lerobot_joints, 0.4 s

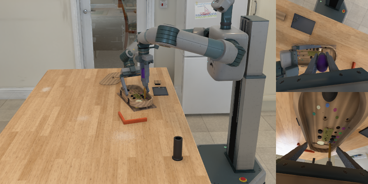R joints 87 26 -99 89 -52 52 116, 587 58 828, -24 67 -70, -94 -34 0, 128. L joints 112 24 -109 108 -71 75 -73, 541 67 908, -4 -2 -100, -50 87 0, 34. Torso joints 588. Base. Camera 646 1947 1562, -3 -93 -36, -100 4 -1
{"right_j1.pos": 87.1, "right_j2.pos": 25.8, "right_j3.pos": -99.4, "right_j4.pos": 89.2, "right_j5.pos": -52.2, "right_j6.pos": 52.1, "right_j7.pos": 116.2, "right_grip.pos": 100, "left_j1.pos": 111.9, "left_j2.pos": 24.5, "left_j3.pos": -108.6, "left_j4.pos": 108.0, "left_j5.pos": -71.0, "left_j6.pos": 74.6, "left_j7.pos": -72.7, "left_grip.pos": 27, "t1.pos": 587.6, "forward.pos": 0.0, "left.pos": 0.0, "turn_left.pos": 0.0}

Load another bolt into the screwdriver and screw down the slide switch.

{"right_j1.pos": 87.1, "right_j2.pos": 25.8, "right_j3.pos": -99.4, "right_j4.pos": 89.2, "right_j5.pos": -52.2, "right_j6.pos": 52.1, "right_j7.pos": 116.2, "right_grip.pos": 100, "left_j1.pos": 112.0, "left_j2.pos": 24.6, "left_j3.pos": -108.7, "left_j4.pos": 108.9, "left_j5.pos": -71.5, "left_j6.pos": 74.3, "left_j7.pos": -71.9, "left_grip.pos": 19, "t1.pos": 587.6, "forward.pos": -0.1, "left.pos": 0.0, "turn_left.pos": 0.0}
